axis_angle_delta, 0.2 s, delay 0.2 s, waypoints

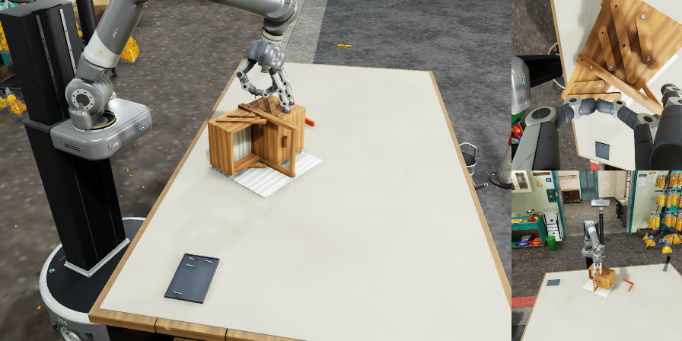R 526 238 265, -26 -7 -96, 94 21 -27, 0, tips 0 -12 158, 30 113 166, 0 8 160, -30 113 166. Base. Camera 1168 -934 855, -40 73 -55, 88 48 0

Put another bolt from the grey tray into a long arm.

position: -0.9 4.7 0.3; rotation: -0.07 0.40 0.91 7.7; thumb: 0.0 0.2 -0.1; index: 0.0 0.0 0.0; middle: 0.0 -0.3 -0.2; ring: 0.0 0.0 0.0
base: 0.0 0.0 0.0
